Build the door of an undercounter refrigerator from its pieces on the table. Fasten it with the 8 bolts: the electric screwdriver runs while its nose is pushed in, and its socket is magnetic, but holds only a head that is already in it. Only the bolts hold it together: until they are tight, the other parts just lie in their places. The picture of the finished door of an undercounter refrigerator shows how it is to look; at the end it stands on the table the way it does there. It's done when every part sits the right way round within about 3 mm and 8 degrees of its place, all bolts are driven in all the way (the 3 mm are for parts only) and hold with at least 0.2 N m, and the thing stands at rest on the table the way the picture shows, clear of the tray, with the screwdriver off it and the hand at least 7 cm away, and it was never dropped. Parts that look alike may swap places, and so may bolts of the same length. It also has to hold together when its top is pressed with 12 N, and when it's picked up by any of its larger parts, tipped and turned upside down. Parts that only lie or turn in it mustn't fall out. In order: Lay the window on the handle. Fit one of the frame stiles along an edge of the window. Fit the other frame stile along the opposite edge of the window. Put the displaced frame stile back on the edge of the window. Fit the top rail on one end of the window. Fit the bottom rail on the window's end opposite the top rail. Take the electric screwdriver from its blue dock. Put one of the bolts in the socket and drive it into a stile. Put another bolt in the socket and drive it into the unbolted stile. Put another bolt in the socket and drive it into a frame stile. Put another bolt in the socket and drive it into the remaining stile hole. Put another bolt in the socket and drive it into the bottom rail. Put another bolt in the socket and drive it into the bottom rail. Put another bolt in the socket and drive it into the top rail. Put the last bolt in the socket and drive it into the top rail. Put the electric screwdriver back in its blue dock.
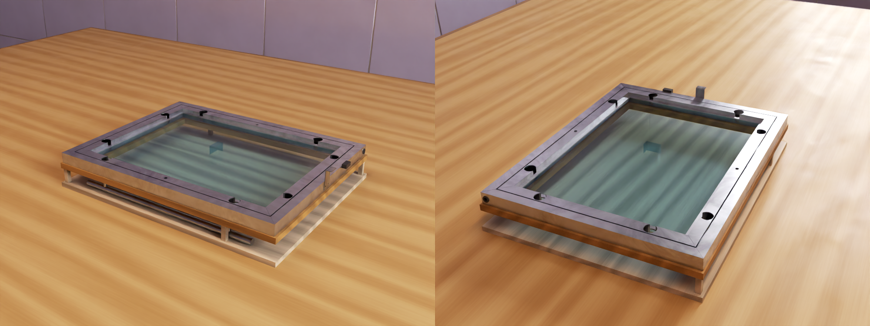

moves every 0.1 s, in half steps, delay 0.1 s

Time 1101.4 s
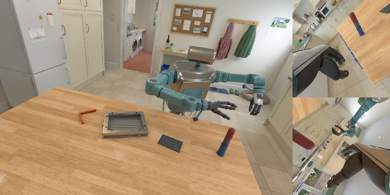C529 R628609420579500438562497578096t515488623i521605624m504606626e520606475 L706638472500600499520501598030t515476624i524430625m507431625e749603555

R502500512491494505500
hold
hold
hold
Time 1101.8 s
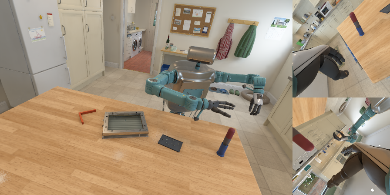C529 R628609421580500440560501580096t515488623i521605624m504606626e520605475 L706638472500600499520501598030t515476624i524430625m507431625e749603555

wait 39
R500510500
R502522499
R502542499
R500562500500498500500
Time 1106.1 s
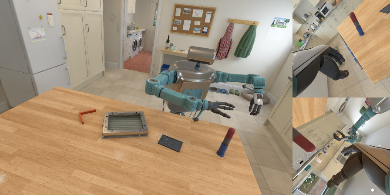C529 R628612421580500440560501580096t515488623i521605624m504606626e521607474 L706638472500600499520501598030t515476624i524430625m507431625e749603555

R499582498
R499594496
R500596496
R504590494
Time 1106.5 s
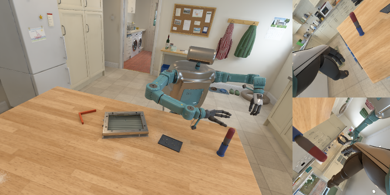C529 R628629421581500441559501581096t515488623i521605624m504606626e522618474 L706638472500600499520501598030t515476624i524430625m507431625e749603555

R516578490
R525564482
R537546474
R548530468
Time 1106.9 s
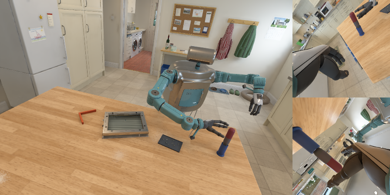C529 R632645418581500441559501581096t515488623i521605624m504606626e530627472 L706638472500600499520501598030t515476624i524430625m507431625e749603555

R551518466
R550512467
R544506469
R537502474
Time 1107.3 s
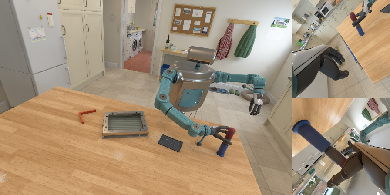C529 R642649411581500441559501581096t515488623i521605624m504606626e544629468 L706638472500600499520501598030t515476624i524430625m507431625e749603555

R527500481
R519500487
R510500492
R504500494
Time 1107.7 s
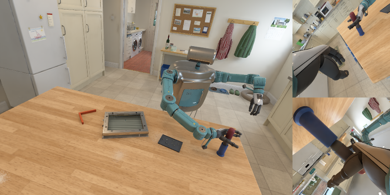C529 R648649407581500441559501581096t515488623i521605624m504606626e551629468 L706638472500600499520501598030t515476624i524430625m507431625e749603555

hold
hold
R500500500
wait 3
Rt501502501i500494502m500499500
Rt506517504i500466500m500480499
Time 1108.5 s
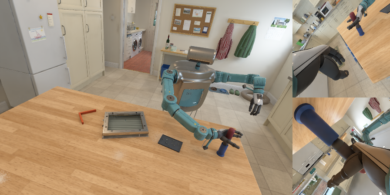C529 R648649406581500441559501581096t516489623i521602625m504605626e552629467 L706638472500600499520501598030t515476624i524430625m507431625e749603555

Rt512544501i499437478m501446480
Rt516564487i499442447m501437453
Rt513559479i498472440m501457442
Rt507533480i500498460m500484461
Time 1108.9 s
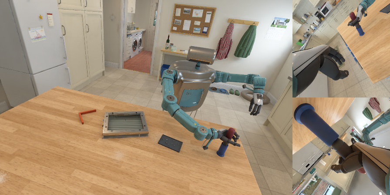C529 R648649406581500441559501581000t532547617i520538580m505541584e552629467 L706638472500600499520501598030t515476624i524430625m507431625e749603555

Rt501514489i501505483
Rt501509491i501507488m500500490
Rt502508493i501508487m500501489
Rt500507494i501509486m500502487
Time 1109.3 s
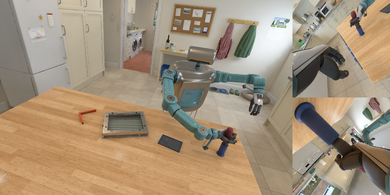C529 R648649406581499441559501581000t535561604i520537575m505538576e552629467 L706638472500600499520501598030t515476624i524430625m507431625e749603555

R499500503t500502498i502509485m500502486
R499496503t499503499i502510485m500503485
R499488503i502511484m500503485
R496476501t499503499m500504484
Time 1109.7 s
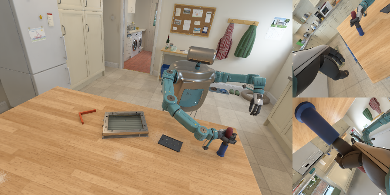C529 R648647406581499441559501581000t535562604i520536573m505537574e552628467 L706638471500600499520501598030t515476624i524430625m507431625e749603555

R498460501t499503498i501511484m500505483
R500446500i501511484m500506483
R502436499i501511484m500507482
R500426500501500502500i501511484
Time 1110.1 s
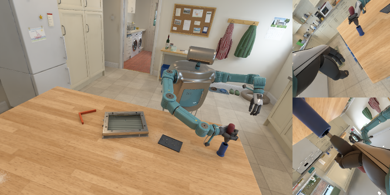C529 R648638406581499441559501581000t535562604i520535572m506536573e549623466 L706638472500600499520501598030t515476624i524430625m507431625e749603555

R500424500i501511484
R500428500501500502500m500507482e492450496
R500444500
R500460500m500507482
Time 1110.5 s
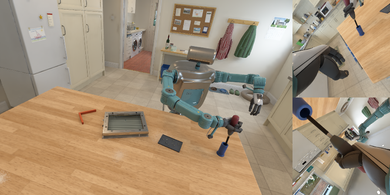C529 R648623406581500441559502581000t535562604i520535572m506536573e547614466 L706638472500600499520501598030t515476624i524430625m507431625e749603555

R498478501i501512484m500507481
R498488501
R500496500
Rm500507481
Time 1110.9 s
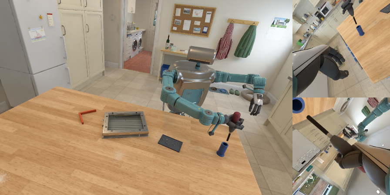C529 R648621406581500441559502581000t535562604i519535571m506535572e547612466 L706638472500600499520501598030t515476624i524430625m507431625e749603555

hold
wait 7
Rm499508482
hold
hold
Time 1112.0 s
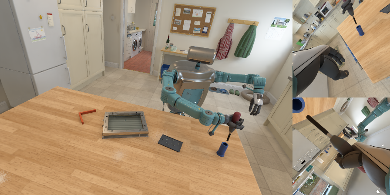C529 R648621406581500441559502581000t535562604i520535571m505534571e547613466 L706638472500600499520501598030t515476624i524430625m507431625e749603555

Ri502512484
hold
Rm500508483
hold
hold
hold
hold
hold
hold
hold
hold
hold
hold
Rm500509484
hold
hold
Ri501512484
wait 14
Ri501512485
Rm500509484
hold
B499498498
B496491487
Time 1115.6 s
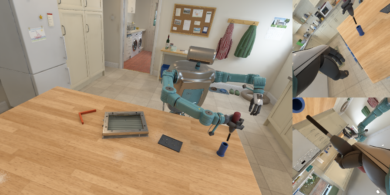C529 R648621406580500441559502580000t535562604i519535571m506534571e546613466 L705638471500600499520501598030t515476624i524430625m507431625e748603554

B491480469
B486469453
B483462443
B482460441
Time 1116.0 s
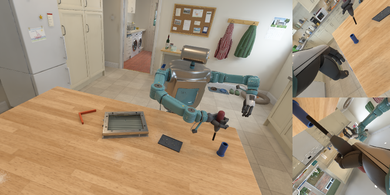C529 R611621405572500430570502572000t535562604i519535571m506534571e519613478 L677638463500600499533501595030t515476624i524430625m507431625e730603539

B484464447
B487473459
B493485476
B498493489
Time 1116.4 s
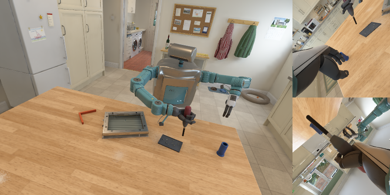C529 R574621410563500422578501563000t535562604i519535571m506534571e493613493 L647637458501600499544501590030t515476624i524430625m507431625e710603527

B499489485
B497477468
B494464451
Ri502512485 B492457442
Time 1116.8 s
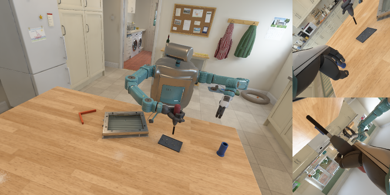C529 R549621413555500416584502555000t535562604i519535571m506534571e475613504 L626638454500600499552501585030t515476624i524430625m507431625e695603517

B492457441
B493463448
B495472462
B498485481
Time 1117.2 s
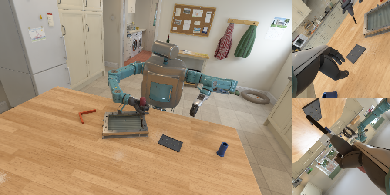C529 R504621425541500409591501541000t535562604i520535571m506534571e446613526 L587637454500600499565500576030t515476624i524430625m507431625e666603505

Rm499509485
hold
hold
hold
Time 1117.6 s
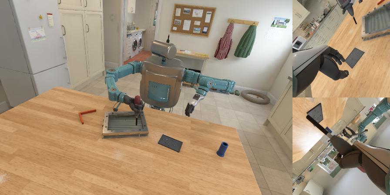C529 R504621425541500409591502541000t535562604i520535572m505535571e445613527 L586638453500600499566501575030t515476624i524430625m507431625e665603504

hold
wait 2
Rm500508484
hold
hold
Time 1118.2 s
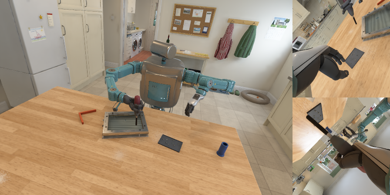C529 R503621425541500409591502541000t535562604i520535571m505535571e445613527 L586638453500600499566501575030t515476624i524430625m507431625e664603504

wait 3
E502499
E517494
E545484
Ri501512484 E576473
E595466
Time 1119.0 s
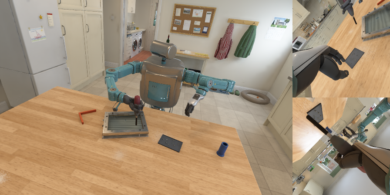C529 R503621425541500409591502541000t535562604i520535571m505535571e445613527 L586638453500600499566501575030t515476624i524430625m507431625e664603504

E595466
E573473
Rm500508484
hold
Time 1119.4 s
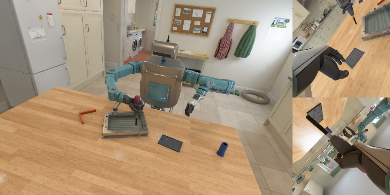C529 R503621425541500409591502541000t535562604i519535571m505535571e445613527 L586638453500600499566501575030t515476624i524430625m507431625e664603504

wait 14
Ri502512485
hold
Rm500508483
hold
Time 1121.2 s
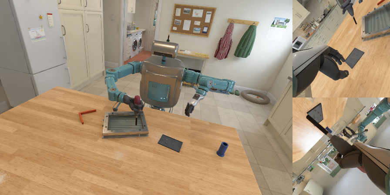C529 R503621425541500409591502541000t535562604i520535571m506534571e445613527 L586638453500600499566501575030t515476624i524430625m507431625e664603504

hold
hold
hold
hold
hold
hold
hold
hold
Ri501512485
hold
hold
hold
hold
hold
Rm500509484
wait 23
Ri502512485
hold
hold
hold
hold
hold
hold
hold
hold
hold
hold
Rm499509485
hold
Ri501512485
hold
hold
hold
hold
hold
hold
Rm500508484
hold
hold
hold
hold
hold
hold
hold
Rm501509484
hold
Ri502512485
hold
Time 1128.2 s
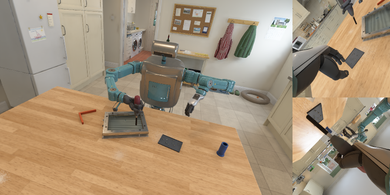C529 R503621425541500409591502541000t535562604i520535571m506534571e445613527 L586638453500600499566501575030t515476624i524430625m507431625e664603504

hold
hold
Rm499508484
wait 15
Ri501512485
hold
hold
hold
Rm500508484
hold
hold
hold
hold
hold
hold
hold
hold
hold
hold
hold
Ri502512485
hold
hold
hold
hold
hold
hold
hold
hold
hold
hold
hold
hold
Rm501508483
hold
hold
hold
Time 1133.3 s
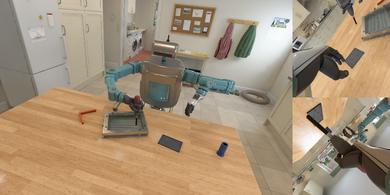C529 R503621425541500409591502541000t535562604i520535571m506534571e445613527 L586638453500600499566501575030t515476624i524430625m507431625e664603504

Rm500509484
hold
hold
Ri501512485m499509484
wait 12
Rm500509485
Ri502512485
hold
hold
hold
